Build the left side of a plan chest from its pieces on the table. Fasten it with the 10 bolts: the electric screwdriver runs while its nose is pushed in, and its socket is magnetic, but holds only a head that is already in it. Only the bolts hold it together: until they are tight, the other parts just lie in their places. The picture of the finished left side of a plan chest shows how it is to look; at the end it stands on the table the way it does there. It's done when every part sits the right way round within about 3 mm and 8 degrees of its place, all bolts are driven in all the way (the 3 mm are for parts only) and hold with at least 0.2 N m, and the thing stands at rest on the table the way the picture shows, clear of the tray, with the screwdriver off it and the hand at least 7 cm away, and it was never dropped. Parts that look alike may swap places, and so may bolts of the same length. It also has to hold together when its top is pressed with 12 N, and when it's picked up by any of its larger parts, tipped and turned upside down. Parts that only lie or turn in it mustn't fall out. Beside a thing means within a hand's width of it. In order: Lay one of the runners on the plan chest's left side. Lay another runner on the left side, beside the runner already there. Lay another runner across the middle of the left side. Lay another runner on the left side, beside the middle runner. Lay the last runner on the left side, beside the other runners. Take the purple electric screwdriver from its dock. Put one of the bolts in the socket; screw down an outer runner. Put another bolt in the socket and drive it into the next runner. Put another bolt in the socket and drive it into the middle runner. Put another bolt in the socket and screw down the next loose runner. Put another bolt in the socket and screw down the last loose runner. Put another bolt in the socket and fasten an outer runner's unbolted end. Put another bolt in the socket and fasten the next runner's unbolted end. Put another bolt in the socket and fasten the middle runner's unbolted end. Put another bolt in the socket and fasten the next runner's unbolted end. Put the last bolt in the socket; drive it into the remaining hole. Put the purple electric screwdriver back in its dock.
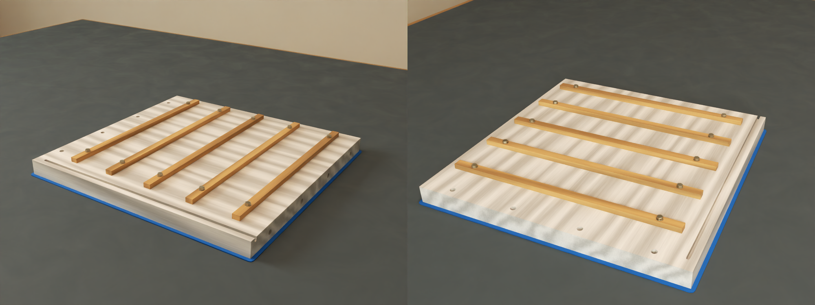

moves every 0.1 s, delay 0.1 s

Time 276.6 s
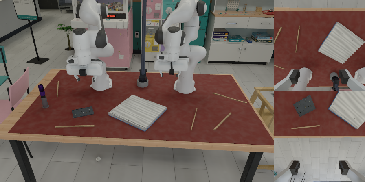C531 R423653539500600500600500493080e418579657 L546657561500600500400500506080e590577669

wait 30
L501501500
L503506499500501500500
L507513497500502500500
L513523494500503500500
L518532491500503500460
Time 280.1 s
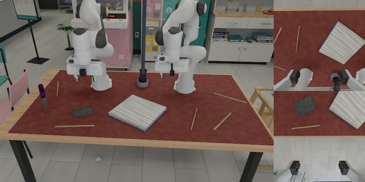C531 R423653539500600500600500493080e418579657 L547660560500600500400500508080e590577668

L524540489500504500460
L527543488500505500460
L529546488499506500463
L529548488499506500500
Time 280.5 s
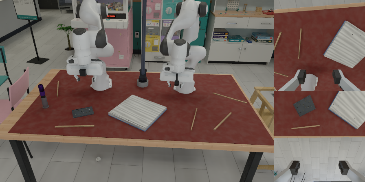C531 R423653539500600500600500493080e418579657 L557676556500600500401500514047e591577660

L528547489499506500500
L527546488499505500500
L527547489500505500500
L527547490500506500500
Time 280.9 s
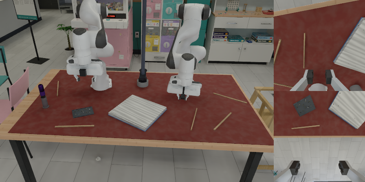C531 R423653539500600500600500493080e418579657 L569696551500600500403500523024e592579647

L528546489499506500500
L528545488499505500500
L524544490499504500500
L519542493499504500500
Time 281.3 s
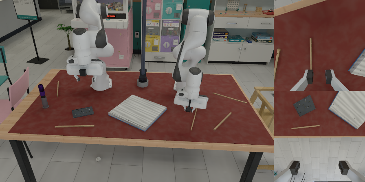C531 R423653539500600500600500493080e418579657 L581715546500600500405500531024e595585630

L513537496499503500500
L509531497
L505523498499501500500
L502516500
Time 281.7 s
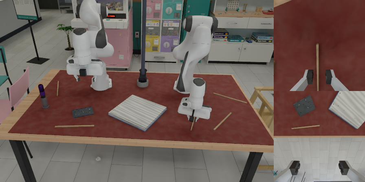C531 R423653539500600500600500493080e418579657 L587731544500600500406500535024e598593617

L500507500
hold
hold
L500500500
